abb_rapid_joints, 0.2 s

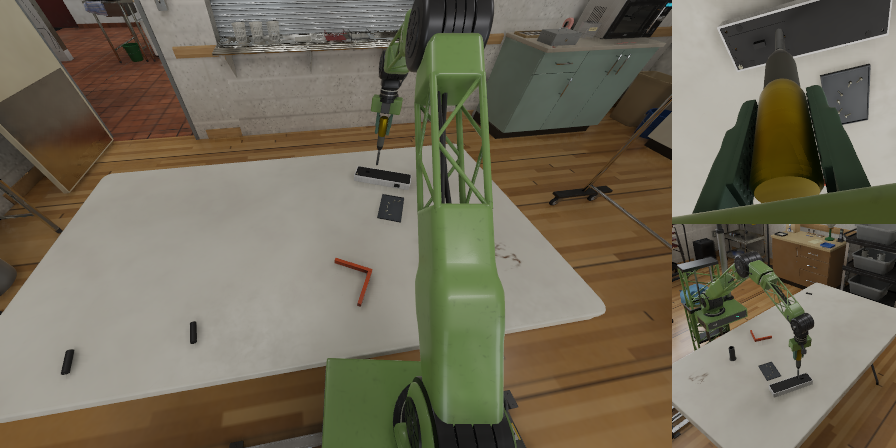R joints -2 48 70 2 70 14, 997 42 222, -13 4 -99, -23 -97 -1, 35. Torso joints 587. Base. Head 2 48. Camera 19 197 747, 67 2 -74, 3 -100 0
MoveAbsJ [-2.0,47.7,70.3,2.3,69.7,14.2], vmax, fine, tool0;
g_MoveTo 34.5;
Set_torso [586.9];
Set_base [0.0,0.0,0.0];
Set_head [1.9,47.9];

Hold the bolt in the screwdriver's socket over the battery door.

g_MoveTo 24.6;
